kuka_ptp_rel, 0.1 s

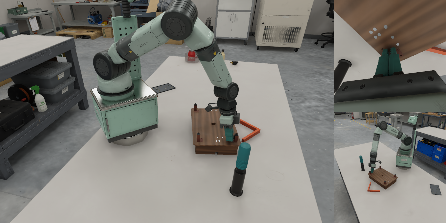R joints -30 54 24 105 -59 23 61, 350 344 83, 15 11 -98, -60 80 0, 5. Camera 920 -245 697, -76 39 -52, 46 89 -2

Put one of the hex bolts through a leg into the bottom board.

PTP_REL {A1 -0.15, A2 0.09, A3 -0.19, A4 0.02, A5 -0.12, A6 -0.18, A7 0.18}
GRIP(0.0)
